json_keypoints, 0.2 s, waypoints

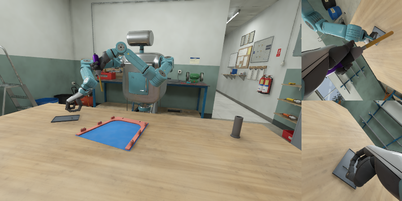R 622 -202 42, 7 4 -100, 70 -71 2, 0, tips 18 39 103, 21 49 104, 6 44 71. L 608 -61 329, 88 -24 -41, 36 89 27, 0, tips 65 -96 79, 21 -32 77, 5 -28 64. Base. Camera 1191 588 353, -89 -39 -24, -41 91 4
{"right": {"points": [614.3, -207.5, 162.0, 615.2, -195.2, 42.3, 629.3, -209.4, 42.6], "thumb": [18.3, 38.5, 103.2], "index": [21.1, 49.4, 104.0], "middle": [6.2, 43.6, 71.1]}, "left": {"points": [502.6, -32.7, 378.5, 612.0, -52.2, 332.1, 604.7, -70.0, 326.7], "thumb": [64.8, -95.6, 79.1], "index": [20.9, -31.7, 77.0], "middle": [5.4, -27.9, 63.6]}, "base": [0.0, 0.0, 0.000]}

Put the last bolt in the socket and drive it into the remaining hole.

{"right": {"points": [620.5, -203.3, 154.9, 623.3, -190.7, 35.2, 636.3, -205.9, 35.6], "thumb": [17.3, 37.3, 106.2], "index": [18.2, 57.6, 107.9], "middle": [6.2, 43.6, 74.1]}, "left": {"points": [502.3, -32.8, 379.9, 611.5, -52.3, 333.0, 604.2, -70.1, 327.5], "thumb": [64.1, -95.4, 80.0], "index": [21.8, -31.9, 69.4], "middle": [4.7, -32.7, 57.7]}, "base": [0.0, 0.2, 0.000]}
